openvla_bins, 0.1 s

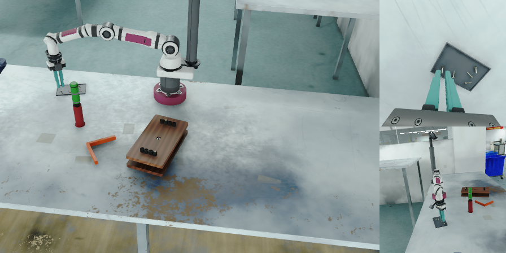R -662 -213 2086, 0 82 57, 83 -31 46, 10. Camera 1191, 4 -79 -62

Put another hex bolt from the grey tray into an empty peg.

127 131 133 128 128 128 32
